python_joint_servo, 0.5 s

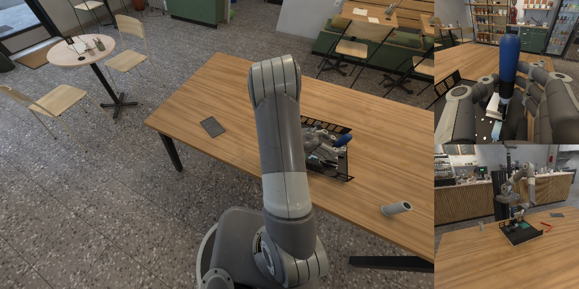R joints -26 46 -26 120 -99 78 -133, 516 -256 174, 3 -99 -14, -100 -4 1, 25, tips 0 -24 175, 30 25 177, 0 25 177, -30 24 178. Torso joints 690. Base. Head 12 56. Camera 9 172 788, 55 12 -83, 21 -98 0
arm.servo_j([-0.448, 0.808, -0.460, 2.092, -1.723, 1.360, -2.320])
arm.gripper.move(0.025)
arm.move_thumb(0.000, -0.024, 0.175)
arm.move_index(0.030, 0.025, 0.177)
arm.move_middle(0.000, 0.025, 0.177)
arm.move_ring(-0.030, 0.024, 0.178)
torso.move(0.690)
base.move(0.000, 0.000, 0.000)
head.move(0.209, 0.977)

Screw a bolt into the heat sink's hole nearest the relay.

arm.servo_j([-0.448, 0.802, -0.462, 2.093, -1.723, 1.358, -2.325])
arm.gripper.move(0.010)
arm.move_thumb(0.000, -0.001, 0.166)
arm.move_index(0.030, 0.013, 0.174)
arm.move_middle(0.000, 0.012, 0.174)
arm.move_ring(-0.030, 0.009, 0.172)
